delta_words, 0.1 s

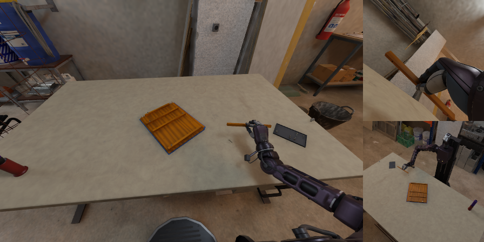R 328 453 415, -8 38 92, -2 -92 38, 4, tips 13 28 105, 17 44 106, 3 45 105, -10 43 102, -24 41 92. Base. Head -5 45. Camera 544, 0 71 70, 100 0 0

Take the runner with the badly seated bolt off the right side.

R down 2 away 5 tipnear 7 tipright 1 close 4t499510497i500498499m500497499r500499500l500500500 B500500500
